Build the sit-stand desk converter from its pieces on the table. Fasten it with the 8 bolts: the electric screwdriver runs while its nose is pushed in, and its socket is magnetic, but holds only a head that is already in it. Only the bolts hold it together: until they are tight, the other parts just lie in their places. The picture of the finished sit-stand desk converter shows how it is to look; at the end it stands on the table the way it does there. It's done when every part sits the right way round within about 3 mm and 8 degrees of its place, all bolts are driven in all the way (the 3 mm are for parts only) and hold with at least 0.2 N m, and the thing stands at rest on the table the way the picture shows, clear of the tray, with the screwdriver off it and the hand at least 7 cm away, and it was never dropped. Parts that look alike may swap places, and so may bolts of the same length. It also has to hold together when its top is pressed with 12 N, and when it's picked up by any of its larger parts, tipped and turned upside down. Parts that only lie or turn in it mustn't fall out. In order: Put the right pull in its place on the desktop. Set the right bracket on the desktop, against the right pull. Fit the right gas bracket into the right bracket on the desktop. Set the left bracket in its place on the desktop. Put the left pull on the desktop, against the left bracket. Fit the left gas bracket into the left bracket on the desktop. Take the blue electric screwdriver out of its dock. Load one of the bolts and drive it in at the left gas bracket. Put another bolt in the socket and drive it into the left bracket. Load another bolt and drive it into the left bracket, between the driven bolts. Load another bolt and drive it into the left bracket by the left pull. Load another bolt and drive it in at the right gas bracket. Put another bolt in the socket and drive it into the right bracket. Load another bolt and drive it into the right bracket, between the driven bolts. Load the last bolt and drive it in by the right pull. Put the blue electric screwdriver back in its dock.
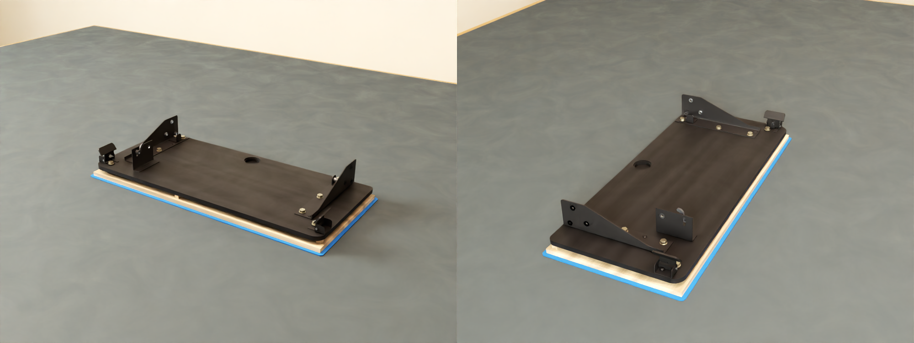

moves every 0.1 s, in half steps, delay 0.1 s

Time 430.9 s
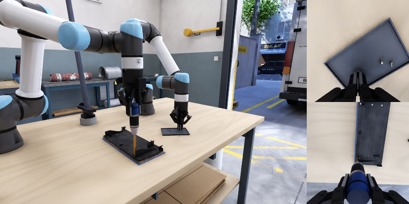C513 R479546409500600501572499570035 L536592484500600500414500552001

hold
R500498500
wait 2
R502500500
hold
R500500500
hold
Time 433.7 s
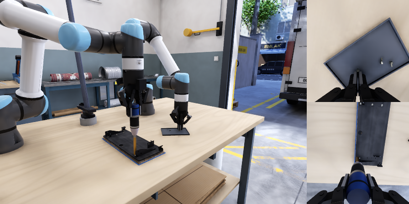C513 R480547409500600502572499570035 L536592484500600500414500552001

hold
hold
hold
R500508500
hold
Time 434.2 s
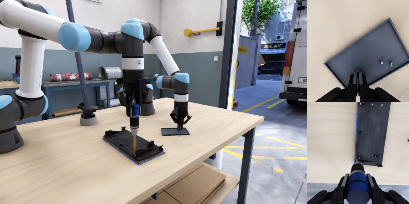C513 R480547409500600502572499570035 L536592484500600500414500552001

hold
hold
hold
hold
hold
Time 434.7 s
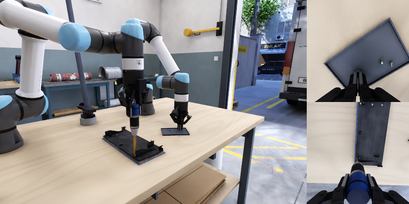C513 R480547409500600502572499570035 L536592484500600500414500552001

hold
hold
hold
hold
hold
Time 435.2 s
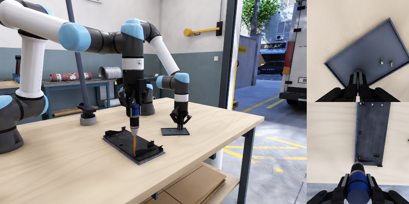C513 R480547409499600502572499570035 L536592484500600500414500552001

hold
hold
hold
hold
hold
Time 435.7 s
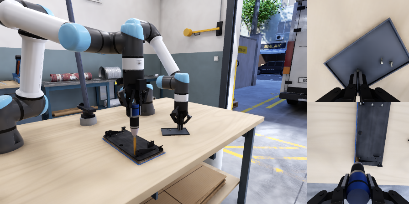C513 R480547409500600502572499570035 L536592484500600500414500552001

R500506500
R500500500
R500494500
hold
R500502498
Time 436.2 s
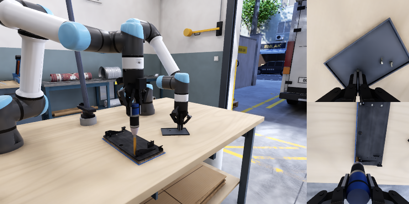C513 R480546409500600502572499570035 L536592484500600500414500552001

hold
R502502500
R502500502
R500500504
R498500502
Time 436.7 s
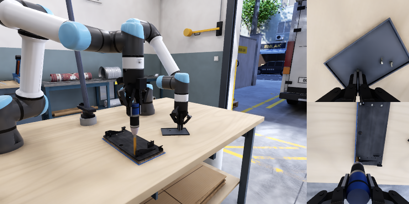C513 R480546409499600501572499570035 L536592484500600500414500552001

hold
R498500500
R498500498
hold
R500500498
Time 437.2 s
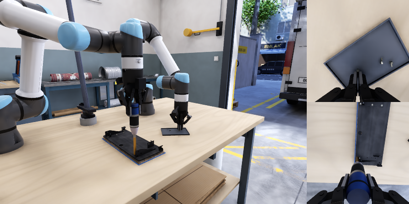C513 R479546409500600501572499570035 L536592484500600500414500552001

R502498500
hold
hold
R500500500
hold
R500502500
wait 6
R502504500
R502506500
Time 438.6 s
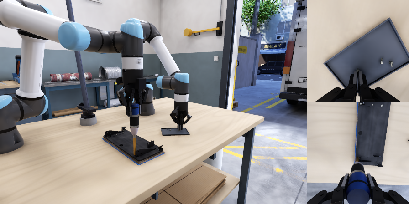C513 R479547409500600501572499570035 L536592484500600500414500552001

R500506500
R500506500
hold
R500506500
hold
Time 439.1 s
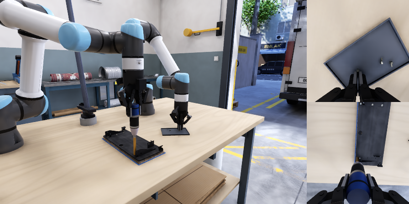C513 R479547409499600501572499570035 L536592484500600500414500552001

R500506500
R500506500
R500508500
hold
hold
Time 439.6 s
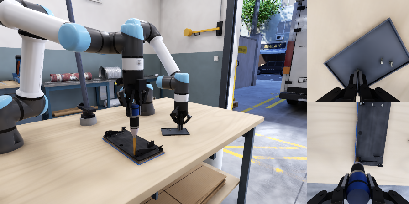C513 R479547409499600501572499570035 L536592484500600500414500552001

hold
hold
hold
hold
hold
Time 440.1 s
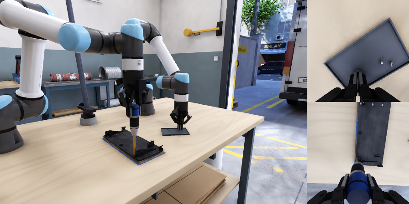C513 R479548409499600501572499570035 L536592484500600500414500552001

R500506500
R500508500
hold
hold
hold
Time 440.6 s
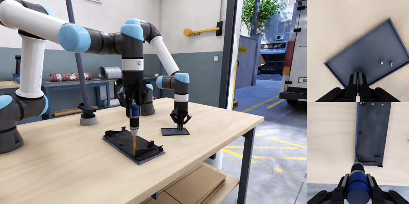C513 R479548409500600501572499570035 L536592484500600500414500552001

hold
hold
R500508500
hold
hold
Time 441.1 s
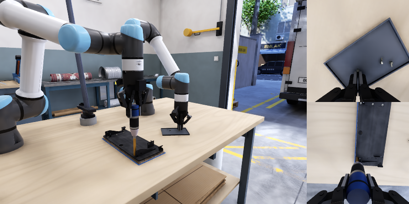C513 R479548409500600501572499570035 L536592484500600500414500552001

hold
hold
hold
hold
R502508500
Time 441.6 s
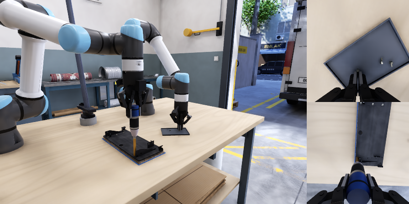C513 R479548409500600501572499570035 L536592484500600500414500552001

hold
R500506500500500498500
hold
R500506500
R502508500
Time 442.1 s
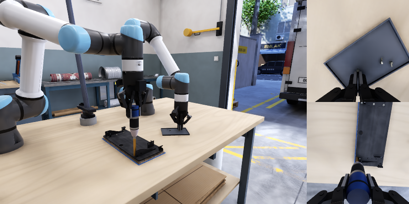C513 R479548409500600501571499571035 L536592484500600500414500552001

hold
hold
hold
hold
hold
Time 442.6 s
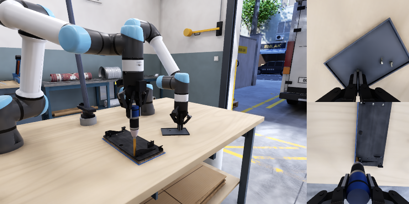C513 R479549409499600501571499570035 L536592484500600500414500552001

hold
hold
hold
hold
hold
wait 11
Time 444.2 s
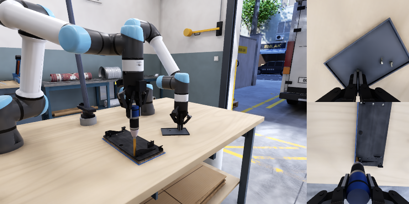C513 R479549409499600501571499570035 L536592484500600500414500552001

hold
hold
hold
hold
hold
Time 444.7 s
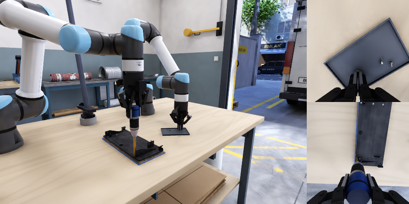C513 R479549409499600501571499570035 L536592484500600500414500552001

hold
hold
hold
hold
hold
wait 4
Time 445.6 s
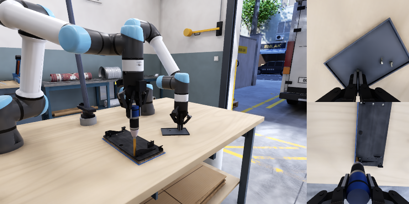C513 R479549409499600501571499570035 L536592484500600500414500552001

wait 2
R500506500
R500504500 L502500500
R500498500 L500494500500502500500
R500492500 L498484498500504502500
R500482500 L489472493497506508500
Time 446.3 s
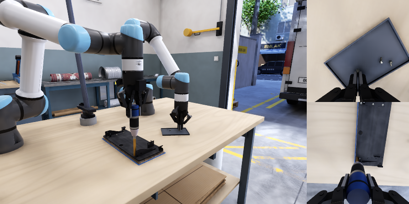C513 R479548409500600501571499570035 L536591484500600500415500553001

R502466502 L474466483492512517500
R503448510500496500500 L459462471487520527500
R503442523500490500500 L446462459484526536500
R502438534500484500500 L435464454481532542500
R501432546500476500500 L427462451478536548500
